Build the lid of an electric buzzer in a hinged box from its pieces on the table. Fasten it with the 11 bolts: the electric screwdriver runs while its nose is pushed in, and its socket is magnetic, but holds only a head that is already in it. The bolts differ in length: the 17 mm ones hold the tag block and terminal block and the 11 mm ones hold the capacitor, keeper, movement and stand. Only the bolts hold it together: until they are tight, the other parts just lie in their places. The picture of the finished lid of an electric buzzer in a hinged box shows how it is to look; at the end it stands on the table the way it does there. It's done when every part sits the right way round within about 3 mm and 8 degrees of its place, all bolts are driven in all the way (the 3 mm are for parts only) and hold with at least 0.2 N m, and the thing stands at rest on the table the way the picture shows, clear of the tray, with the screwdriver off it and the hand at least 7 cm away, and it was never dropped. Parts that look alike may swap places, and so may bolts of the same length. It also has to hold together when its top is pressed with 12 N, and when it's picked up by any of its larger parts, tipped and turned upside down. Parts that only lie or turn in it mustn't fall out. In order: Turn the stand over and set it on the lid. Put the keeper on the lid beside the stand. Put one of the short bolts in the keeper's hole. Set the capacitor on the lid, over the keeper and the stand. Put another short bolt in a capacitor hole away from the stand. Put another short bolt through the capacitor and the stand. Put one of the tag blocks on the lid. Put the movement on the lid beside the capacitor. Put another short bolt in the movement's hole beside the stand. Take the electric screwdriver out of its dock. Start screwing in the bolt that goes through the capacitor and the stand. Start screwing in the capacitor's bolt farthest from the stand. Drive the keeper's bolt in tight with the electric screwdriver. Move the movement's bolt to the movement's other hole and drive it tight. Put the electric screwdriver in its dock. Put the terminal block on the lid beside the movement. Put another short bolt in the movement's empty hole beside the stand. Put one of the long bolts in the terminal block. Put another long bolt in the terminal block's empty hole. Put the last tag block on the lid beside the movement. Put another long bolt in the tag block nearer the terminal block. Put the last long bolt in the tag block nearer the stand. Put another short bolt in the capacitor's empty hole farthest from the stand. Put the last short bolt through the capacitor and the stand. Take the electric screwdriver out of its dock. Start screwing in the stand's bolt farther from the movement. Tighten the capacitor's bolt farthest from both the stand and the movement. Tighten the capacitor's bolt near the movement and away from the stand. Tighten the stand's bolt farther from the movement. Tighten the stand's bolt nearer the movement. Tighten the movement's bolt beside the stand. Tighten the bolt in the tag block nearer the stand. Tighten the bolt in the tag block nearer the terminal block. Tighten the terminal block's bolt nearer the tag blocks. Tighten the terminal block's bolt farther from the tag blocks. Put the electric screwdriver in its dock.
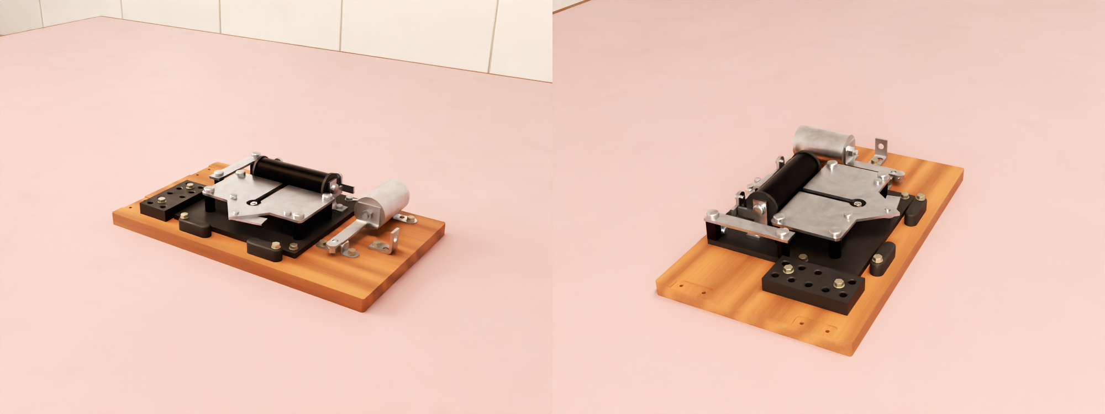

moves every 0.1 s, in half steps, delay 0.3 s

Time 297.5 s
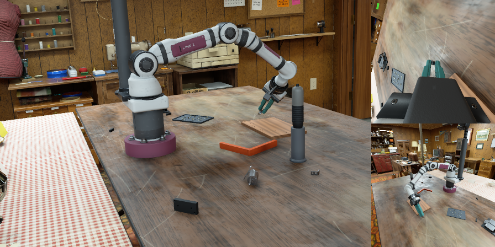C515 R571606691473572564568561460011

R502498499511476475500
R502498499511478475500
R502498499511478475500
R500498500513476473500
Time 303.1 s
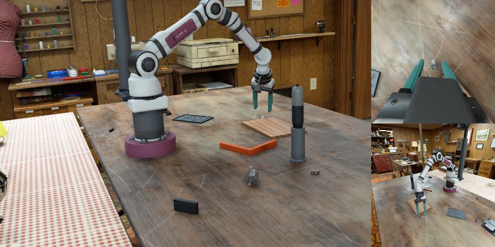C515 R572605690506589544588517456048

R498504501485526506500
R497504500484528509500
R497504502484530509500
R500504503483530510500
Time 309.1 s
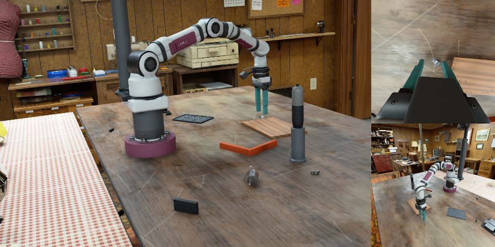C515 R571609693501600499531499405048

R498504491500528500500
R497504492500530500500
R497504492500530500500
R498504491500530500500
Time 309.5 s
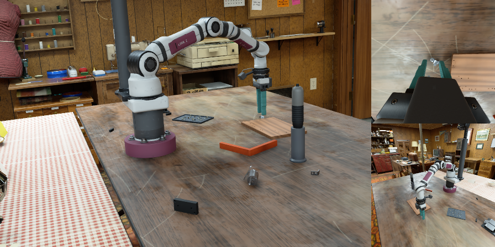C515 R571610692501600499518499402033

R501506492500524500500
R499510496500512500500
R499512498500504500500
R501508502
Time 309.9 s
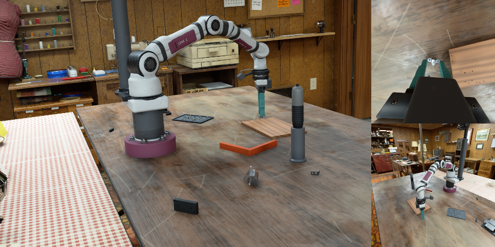C515 R571611690501600499495499400033

R501504502
hold
R500500500500500500478
hold
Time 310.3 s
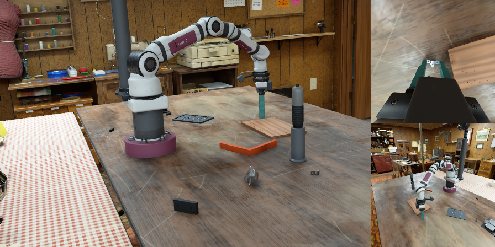C515 R571613690501600499492499400033

hold
hold
hold
hold
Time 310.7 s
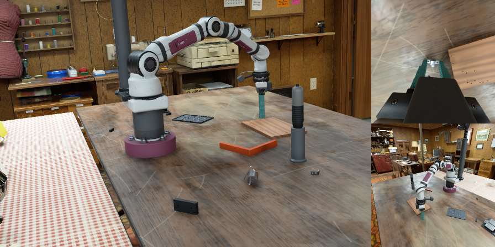C515 R571613690501600499492499400023

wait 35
R500498500
R500494500
R499484496
R501470482500498500500
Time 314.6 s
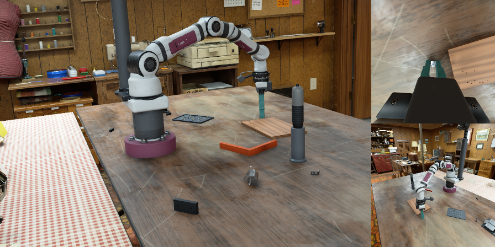C515 R571613690501600499492499400014

R504464462498494501500
R505468436498488501500
R507474418498486501500
R507482408498484501500
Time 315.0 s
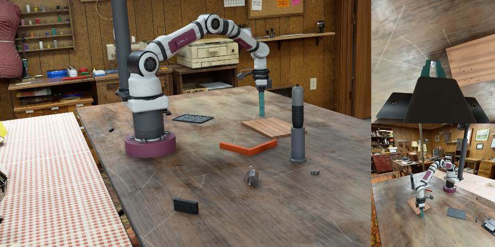C515 R571610689501600500492500400014

R509488404498482501500
R509490401498482501500
R508494400498482501500
R507500401498480501500
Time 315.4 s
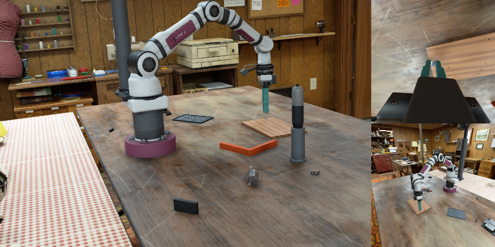C515 R572603672501600500503500400014

R506504404497480500500
R504508410497482500500
R502514422498484501500
R501518434498486501500
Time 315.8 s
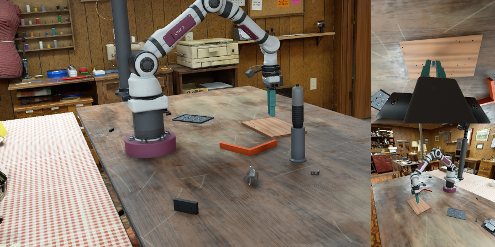C515 R574602651501600501517501401014

R500520450497490500500
R502518469499494498500
R502514486
R501508494
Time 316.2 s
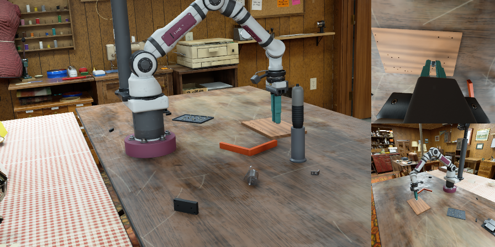C515 R575604636501600501527501404014

hold
hold
hold
hold
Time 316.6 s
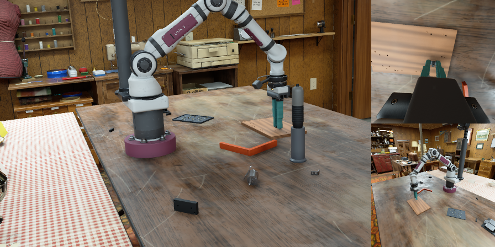C515 R575608630501600500531500405014

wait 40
R497502500500498500500
R495506496
R494508495
R494508495498500501500
R496508498
R500506500
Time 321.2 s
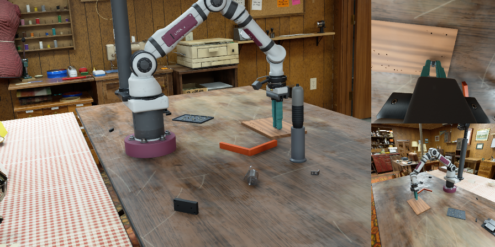C515 R574608629501600500532500405014

R500504500
hold
hold
hold
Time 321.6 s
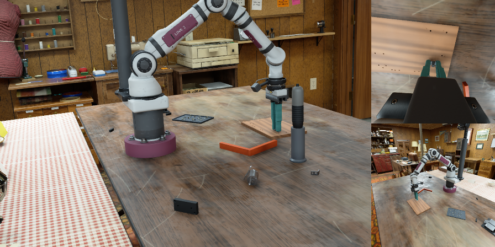C515 R574610629501600500532499405014

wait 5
R500500500
hold
R500498503
hold
R500500500
hold
hold
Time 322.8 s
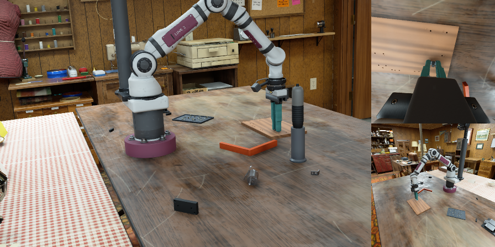C515 R573610629501600500532499405014

hold
hold
hold
R500500500500500500514
R500500500500500500505
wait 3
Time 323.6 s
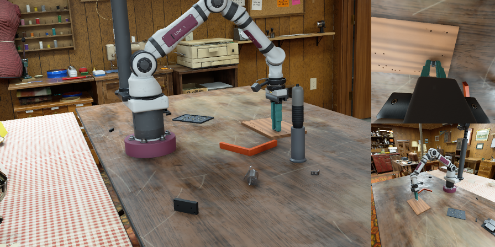C515 R573610629501600500532499405014

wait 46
R500496500
R500488500
R497470500
R496450501
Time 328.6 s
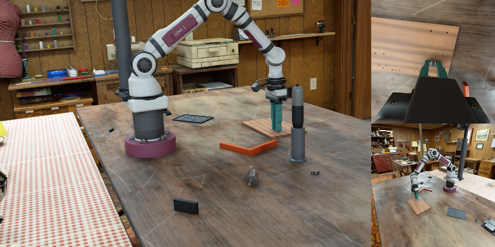C515 R573610629501600500532499405019

R502428499500502500500
R508412497499506498540
R514406492497510500540
R519406489498512501540
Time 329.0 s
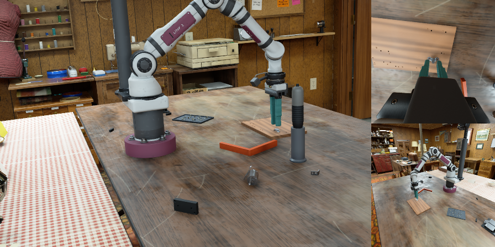C515 R573603629501600500532499405019

R523406481498516501533
R527410475497522500500
R528418467496528498500
R528424460496530498500
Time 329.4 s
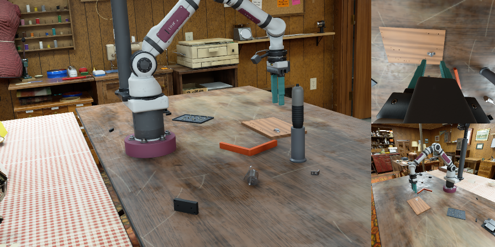C515 R575586628502600499527498404036

R530432453496534498500
R533442451495536496500
R532452449495536496500
R531460447496536495500
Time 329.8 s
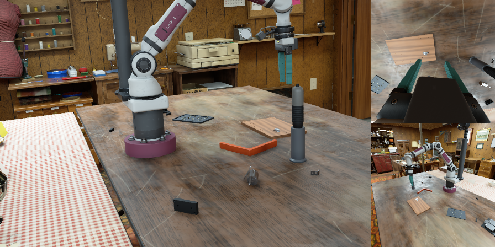C515 R581565621502600496507496400062

R531466445496538495500
R529474444495536496500
R524480445495536496500
R521484445495536496500
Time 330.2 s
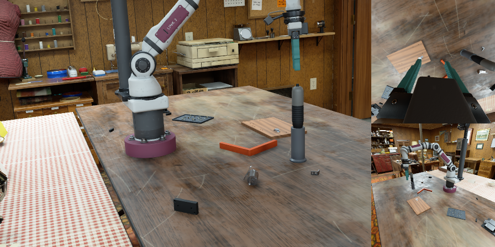C515 R588554610504600493480494402062

R517486443495536496500
R517488438495536496500
R515494439495536496500
R512500442495536496500
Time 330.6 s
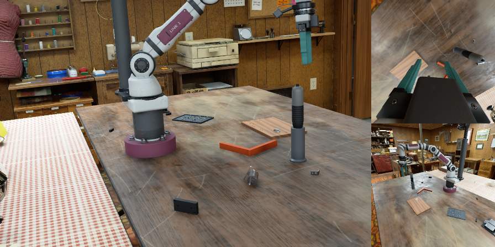C515 R594549598504599489454492411062

R509504441495534496500
R506506444495534496500
R503510443495536496500
R502512442495536496500
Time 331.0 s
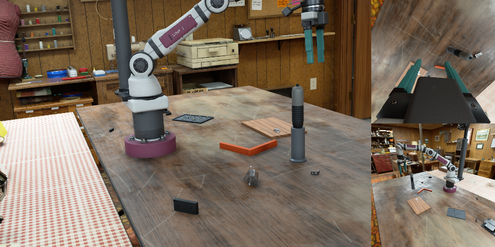C515 R596547587502599486434491425062

R500516443495536496500
R499518444495536496500
R497522442495536496500
R495526442495534496500
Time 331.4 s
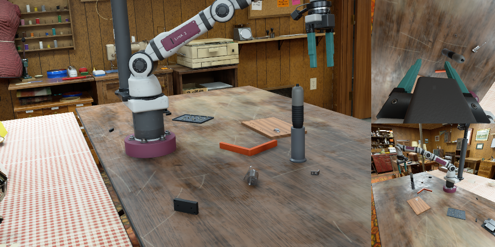C515 R598549573500598482415491448062

R489532441495534496500
R482534439495536496500
R479540438495536496500
R482544441496536495500
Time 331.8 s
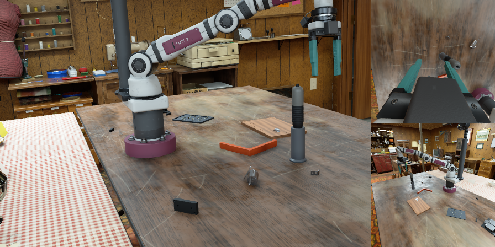C515 R597554562498598480405492470062

R482552441496536495500
R480560443495534496500
R481568447495534496500
R481574454495532496500
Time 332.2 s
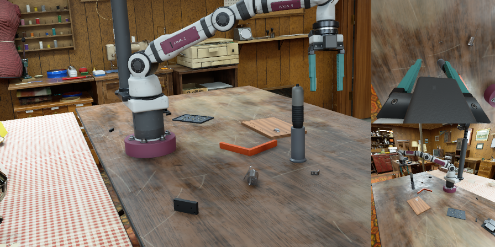C515 R593562549495597478400494497062

R479582461495528496500
R479586468496522498500
R482584476498518497500
R490580483499512498500
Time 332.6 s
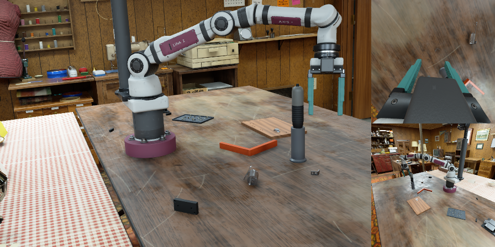C515 R588578535491597477404497527062

R496568491499508498500
R500552497
R502534499
R502522499
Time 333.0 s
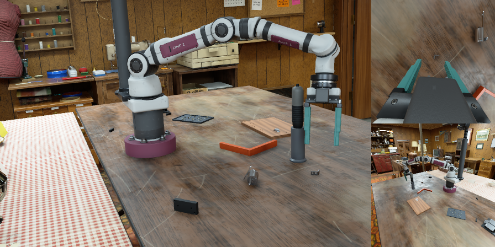C515 R585596530488597477408499540062

hold
hold
hold
hold
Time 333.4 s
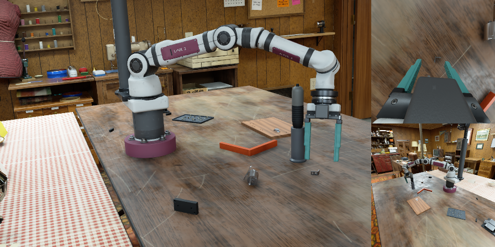C515 R585604529488596476409499542062

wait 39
R500500500500500500460
R500502500502500499460
R499506498503500498460
R496512501509500496500
R492520503517500493470
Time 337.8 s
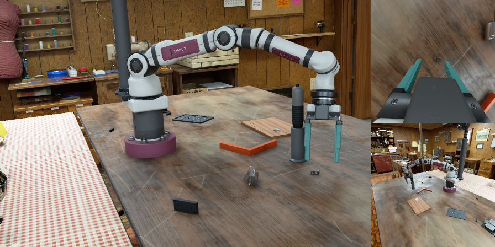C515 R585605529489597477409499541062

R494522502515500494500
R496522501511500495500
R496520501
R498518501
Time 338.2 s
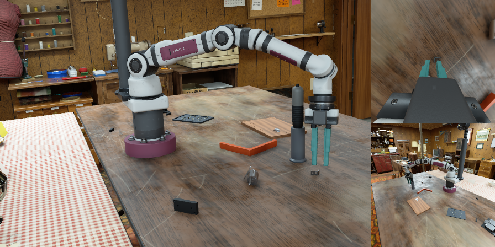C515 R584608529492599485409500541016

R500514500
R500510500
hold
hold
